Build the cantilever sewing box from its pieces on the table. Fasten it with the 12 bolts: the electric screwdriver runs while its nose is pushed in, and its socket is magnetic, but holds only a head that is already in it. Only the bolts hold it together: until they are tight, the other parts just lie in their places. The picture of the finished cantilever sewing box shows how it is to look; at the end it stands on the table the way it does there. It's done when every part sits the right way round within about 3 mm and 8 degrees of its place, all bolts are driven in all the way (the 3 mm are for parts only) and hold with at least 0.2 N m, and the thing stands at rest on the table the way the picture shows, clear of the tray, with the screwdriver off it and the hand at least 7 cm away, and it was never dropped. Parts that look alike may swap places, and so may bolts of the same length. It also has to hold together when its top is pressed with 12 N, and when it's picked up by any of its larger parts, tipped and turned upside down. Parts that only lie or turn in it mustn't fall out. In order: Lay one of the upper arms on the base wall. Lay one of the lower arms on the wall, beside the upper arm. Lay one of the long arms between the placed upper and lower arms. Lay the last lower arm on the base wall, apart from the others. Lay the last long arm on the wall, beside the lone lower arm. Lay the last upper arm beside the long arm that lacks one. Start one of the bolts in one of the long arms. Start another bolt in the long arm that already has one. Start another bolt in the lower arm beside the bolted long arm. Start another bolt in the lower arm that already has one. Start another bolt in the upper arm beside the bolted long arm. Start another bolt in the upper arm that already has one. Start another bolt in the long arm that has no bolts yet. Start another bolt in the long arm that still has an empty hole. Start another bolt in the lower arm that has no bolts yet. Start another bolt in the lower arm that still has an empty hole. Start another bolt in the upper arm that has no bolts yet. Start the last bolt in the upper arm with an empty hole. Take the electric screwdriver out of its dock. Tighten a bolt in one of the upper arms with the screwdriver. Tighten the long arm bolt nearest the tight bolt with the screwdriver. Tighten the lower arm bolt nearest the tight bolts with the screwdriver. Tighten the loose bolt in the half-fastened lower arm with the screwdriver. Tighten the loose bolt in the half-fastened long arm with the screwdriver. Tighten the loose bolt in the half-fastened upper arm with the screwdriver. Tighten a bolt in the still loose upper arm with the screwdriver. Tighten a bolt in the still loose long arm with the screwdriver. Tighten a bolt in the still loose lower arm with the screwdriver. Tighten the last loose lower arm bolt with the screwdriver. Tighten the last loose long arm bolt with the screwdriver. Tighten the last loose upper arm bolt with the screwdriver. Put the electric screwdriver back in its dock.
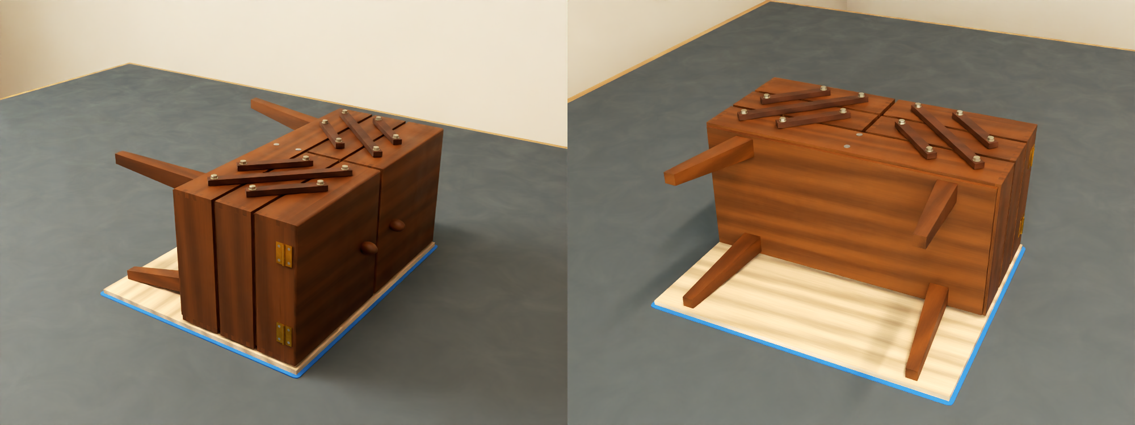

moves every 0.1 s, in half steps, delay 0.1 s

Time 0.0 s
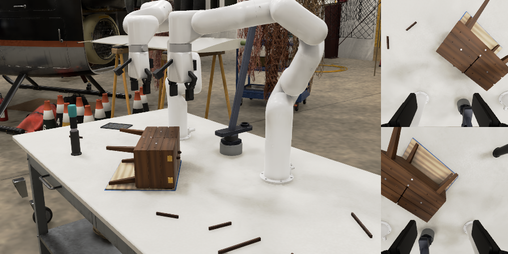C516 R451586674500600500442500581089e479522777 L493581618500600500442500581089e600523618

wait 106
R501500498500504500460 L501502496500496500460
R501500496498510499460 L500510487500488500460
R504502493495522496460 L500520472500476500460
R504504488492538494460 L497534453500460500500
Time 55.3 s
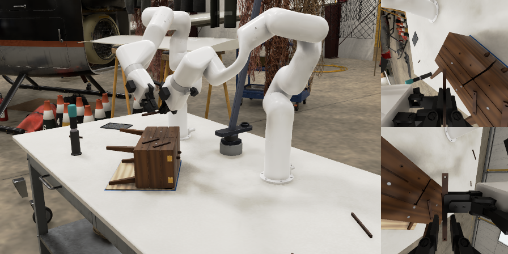C516 R465596640541571443542429443021e483520765 L476597641459571557541571443004e600523624

hold
hold
hold
R500500500500500500480
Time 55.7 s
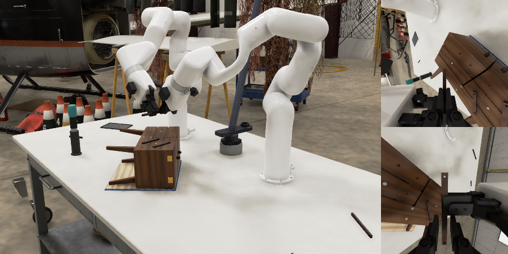C516 R466597639541571443542429443021e483520764 L476597641459571557541571443004e600523624

hold
hold
hold
hold
hold
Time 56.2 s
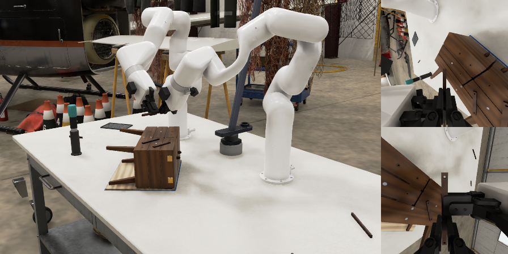C516 R466597639541571443542429443009e483520764 L476597641458571557541571443004e600523624

hold
hold
hold
hold
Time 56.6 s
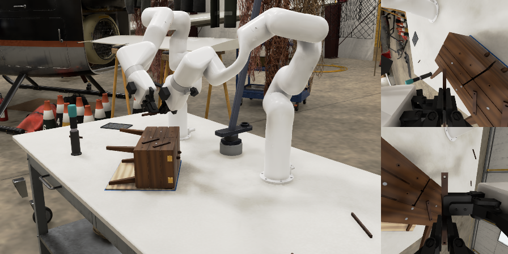C516 R466597639541571443541429443008e483520764 L476597641458571557541571443004e600523624

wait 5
L500500500500500500514
hold
hold
hold
hold
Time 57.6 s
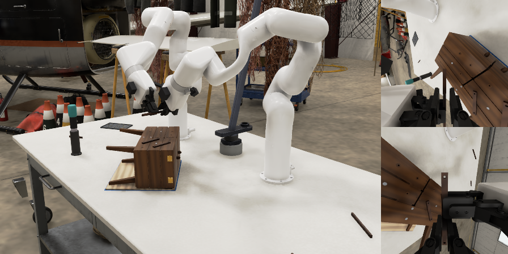C516 R466597639541571443542429443008e483520764 L476597641458571557541571443020e600523624

hold
L500496497
L506486489
L513474475501498498500
L525466456502492494500
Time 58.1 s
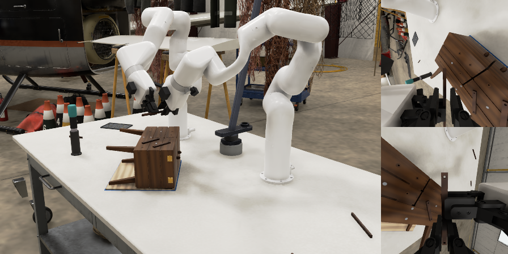C516 R466597639541571443542429443008e483520764 L476596640458571557541571443020e601523624

R500502497503500503500 L536472437505484484500e535512505
R500506490509500508500 L541494418508470471500
R502512478519498515500 L546522409512458460500
R502520463531494525500 L548530403514452457500
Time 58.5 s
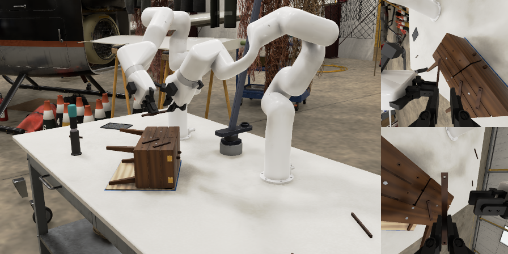C516 R466598638540573445543432441008e483520763 L483591628459573555556567451020e607525626

R502526450540492533500 L551530397513450456500
R503530446545492539500 L550528401511450458500
R501530444548492542500 L551526405511448458500
R503530446548492539500 L554530405510446459500
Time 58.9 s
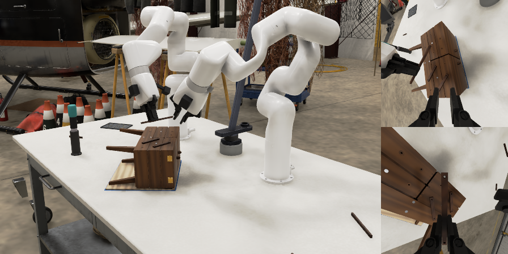C516 R466603629524592468558460429008e481521747 L493597608464580548585549482020e606524630

R498532455540494533500 L552528408509448461500
R498536467528494523500 L551528405508446462500
R501536480517496514500 L548528403506444464500
R501526493508498506500 L547528401507444467500
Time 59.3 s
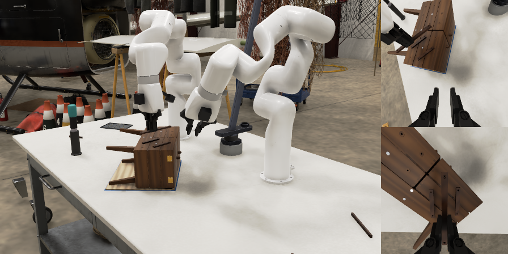C516 R466610620502600497567496426008e479529726 L504603588469586541595523522020e600523632

R501514498 L549530398507442467500
R500506500 L550530401505444468500
R500502500 L551530400502442468500
L550530401502440468500
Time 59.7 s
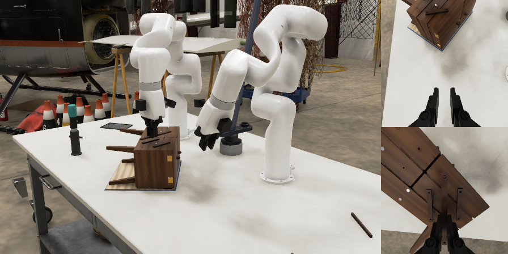C516 R466613618499600500568501426008e480530722 L515609567475591534580500560020e591521628

L546526406500442472500
L549528405500440474500
L550528401499438476500
L550528401499438476500
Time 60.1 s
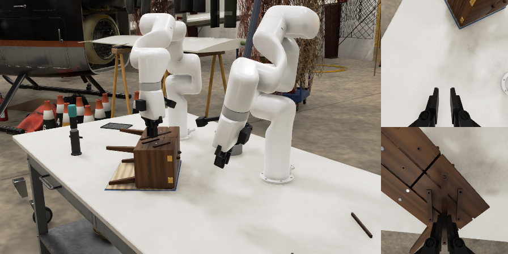C516 R466613618500600500568500426008e480530722 L525615546481595526546485588020e582520621

L547526404498440477500
L551526405496438479500
L554526405496436479500
L551528405495436481500
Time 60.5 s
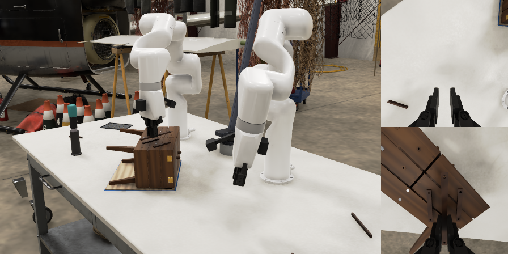C516 R466613619500600500568500426008e480530722 L536621526487598518500482598020e574522610

L549526405493438484500
L548528403493438484500
L548528403491438485500
L546530403490438487500
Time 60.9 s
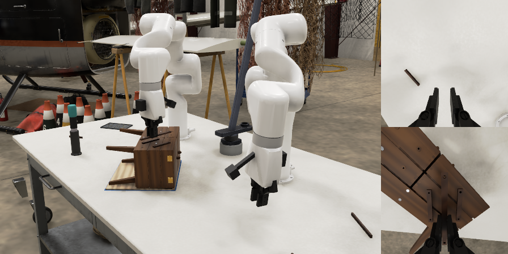C516 R466613618500600500568500426008e480530722 L547627506493599510453488588020e566527598

L545536410490442490500
L539546426491450492500
L526552449491466495500
L516554474494482498500
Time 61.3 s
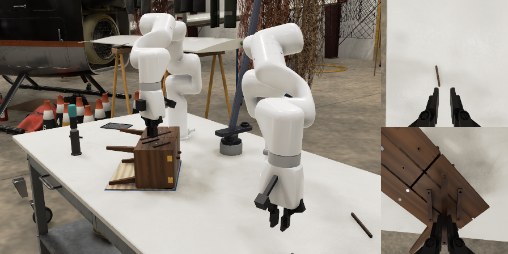C516 R466613619500600500568500426008e480530723 L556634487499600502421498561020e560536586

L505546491
L496530502
L497516500
hold
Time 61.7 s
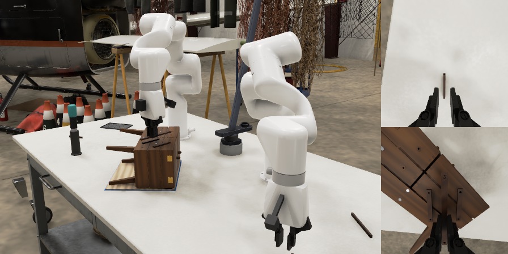C516 R466613618500600500568500426008e480530722 L558643484500600500416500554020e557540581

hold
hold
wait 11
R500502500 L498502499
R500512500 L498512496
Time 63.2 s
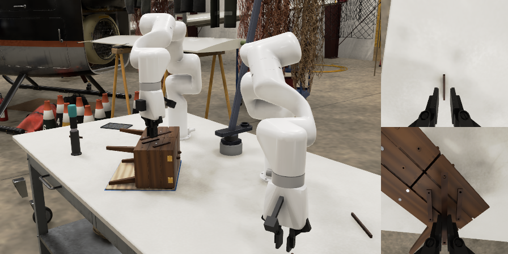C516 R466613618500600500568500426008e480530722 L558644484500600500416500555020e557540581

R500522500 L495526493
R497526500 L495538491
R498520499 L493540489
R498516499 L495536493
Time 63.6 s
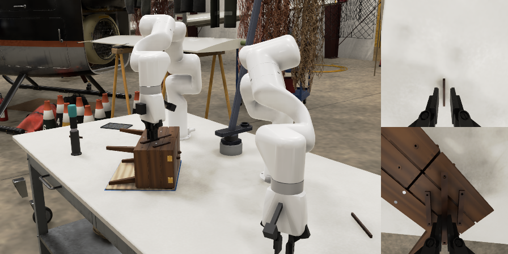C516 R466617618500600500568501426008e479531722 L557649482500600500416500555020e556542579

R500512500 L495530493
R500508500 L497522495
R500504500 L498520499
R502504501 L498514499
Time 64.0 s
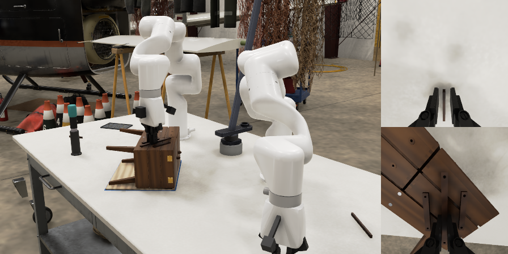C516 R466620618500600500568501426008e479531721 L556656481500600500416500554020e555546576

R501504498 L500510500
hold
hold
R502502501500500500515 L500500500500500500480
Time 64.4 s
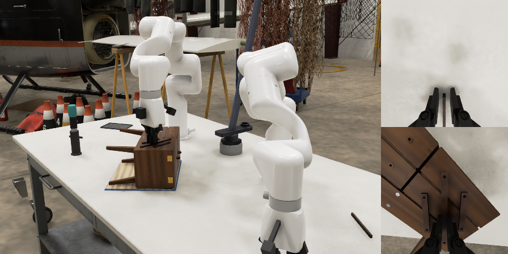C516 R466620618500600500568500426008e479531721 L556658481500600500416500555020e555547575

R502502501500500500512
hold
hold
R500500500
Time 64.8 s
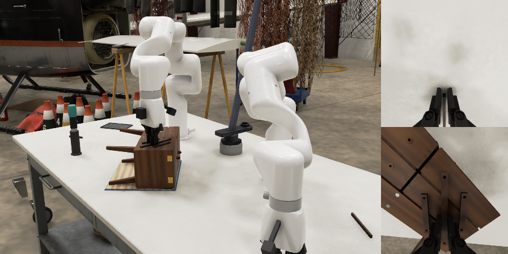C516 R466620618500600500568500426015e479531721 L556658481500600500416500555006e555547575

hold
hold
hold
hold
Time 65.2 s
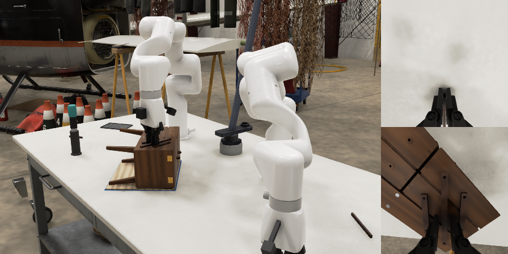C516 R466620618500600500568500426020e479531721 L556658481500600500416500555005e555547575

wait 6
R500494500 L498492499
R498482499 L497478500
R497466503497502497500 L497460500500502500500
R494452513489502491500 L496446507501504498500
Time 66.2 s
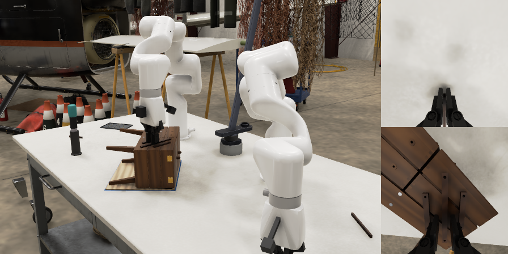C516 R466618618500600500568500426021e479531721 L556655481500600499416500555005e555546576

R493448531478504482500 L489440522504514501500
R489446548465506474500 L476442545506532505500
R490448559457508467500 L469458570508546506500
R488446568455508463500 L456468588510558510500
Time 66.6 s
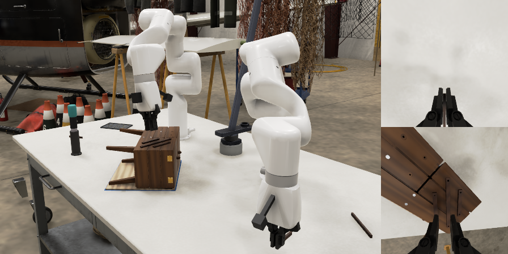C516 R465607626514597481563477426021e479525735 L553643488498600503426497567005e557540582

R491446565457508465500 L451468592508562512500
R489450558460508467500 L454470597509564515500
R492460548467506471500 L453470596509564515500
R492468538475504477500 L453470596507564516500
